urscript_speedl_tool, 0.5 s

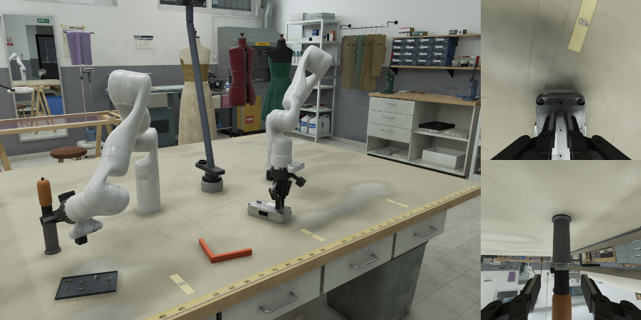R -538 463 1048, -70 42 58, -64 0 -77, 59. L 147 530 1328, -1 100 1, -60 0 -80, 14. Camera 599, 0 27 96, 100 0 0

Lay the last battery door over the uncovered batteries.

speedl(in_tool([0.000, 0.000, 0.000, 0.00, 0.00, 0.00]), a=5) # right
rq_move(80) # right
speedl(in_tool([0.000, -0.002, -0.040, -0.01, 0.01, -0.05]), a=5) # left
rq_move(208) # left
